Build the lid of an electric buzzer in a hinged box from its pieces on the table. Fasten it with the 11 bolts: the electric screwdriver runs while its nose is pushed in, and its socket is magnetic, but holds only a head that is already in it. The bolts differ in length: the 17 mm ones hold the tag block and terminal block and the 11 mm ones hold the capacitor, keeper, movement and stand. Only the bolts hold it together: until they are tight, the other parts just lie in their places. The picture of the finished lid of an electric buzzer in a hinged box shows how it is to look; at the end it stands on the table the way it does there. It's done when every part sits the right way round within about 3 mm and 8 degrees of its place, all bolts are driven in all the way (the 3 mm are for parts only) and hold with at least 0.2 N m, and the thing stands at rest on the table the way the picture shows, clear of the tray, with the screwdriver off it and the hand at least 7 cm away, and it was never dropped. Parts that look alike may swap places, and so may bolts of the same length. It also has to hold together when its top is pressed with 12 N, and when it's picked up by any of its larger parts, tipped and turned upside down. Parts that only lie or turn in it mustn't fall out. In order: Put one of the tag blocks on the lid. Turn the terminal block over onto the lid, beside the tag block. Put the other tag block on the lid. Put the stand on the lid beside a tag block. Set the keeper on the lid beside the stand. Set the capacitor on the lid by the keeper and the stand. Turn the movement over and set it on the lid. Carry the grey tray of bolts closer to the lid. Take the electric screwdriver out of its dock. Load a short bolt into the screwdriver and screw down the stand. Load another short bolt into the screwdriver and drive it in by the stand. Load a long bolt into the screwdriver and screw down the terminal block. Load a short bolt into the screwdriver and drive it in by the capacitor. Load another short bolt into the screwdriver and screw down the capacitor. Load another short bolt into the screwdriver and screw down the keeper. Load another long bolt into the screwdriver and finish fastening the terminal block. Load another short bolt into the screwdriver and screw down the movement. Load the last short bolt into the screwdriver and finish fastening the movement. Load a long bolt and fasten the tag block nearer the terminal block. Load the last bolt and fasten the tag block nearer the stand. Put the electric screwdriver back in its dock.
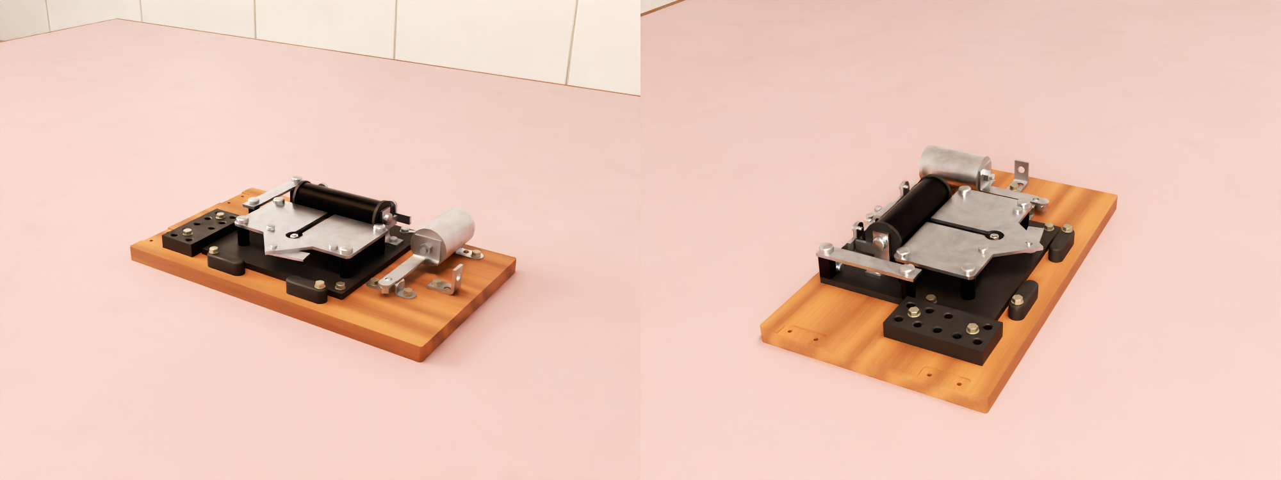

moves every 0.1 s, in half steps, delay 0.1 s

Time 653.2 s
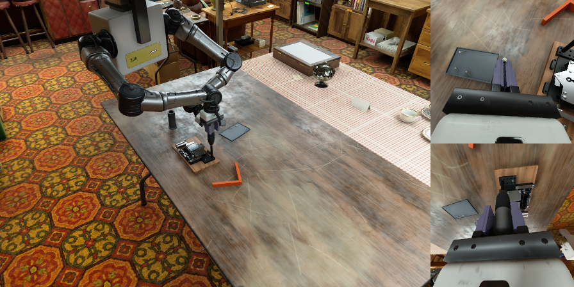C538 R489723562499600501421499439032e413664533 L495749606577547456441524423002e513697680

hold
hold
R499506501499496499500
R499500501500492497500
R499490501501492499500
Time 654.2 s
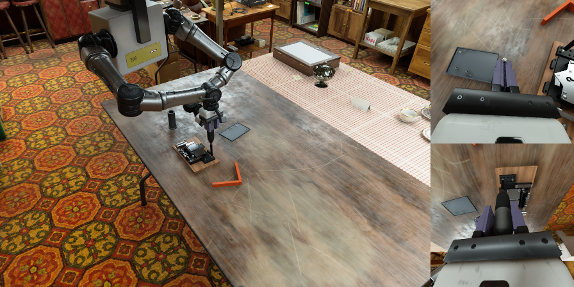C538 R488720562499600501424500435032e412664532 L494749607577547456441524423002e513696680

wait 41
R500496500
R500482500
R500458500
R501434499
R500418500
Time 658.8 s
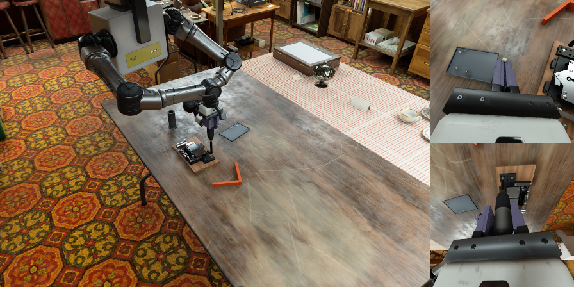C538 R488715562500600501424500435032e412662532 L494749607577547456441524423002e513696680

R501412507500502500500
R502414517499504501500e511452500
R509436544500510500500
R516468575500520500500
R518494598501524501500
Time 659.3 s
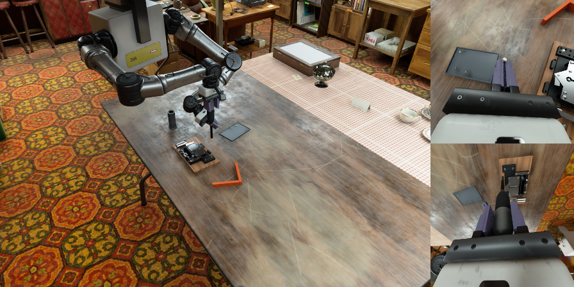C538 R489695568500600501420500440032e415651531 L494749606577547456441524423002e513697680

R521500604501524501500
R519500602500526500500e552500550
R519498602500526500500
R517500588501522499500
R513506567503516500500
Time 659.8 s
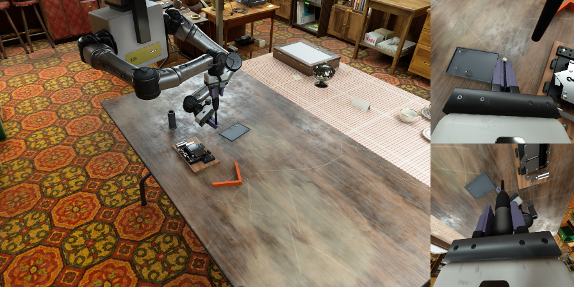C538 R494695595499600501409500460032e428652543 L494749607577547456441524423002e513697680

R507514540501510501500
R504518519500504500500
R503514506
hold
hold
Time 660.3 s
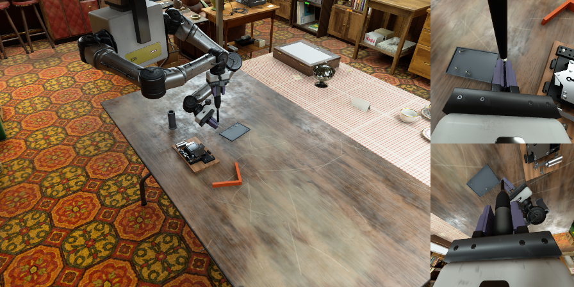C538 R496699603500600502406500465032e432655550 L494749606576547456441524423002e513697680

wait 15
R500500500
R500506500
R500510500
R500510500
R500506500 L500498500
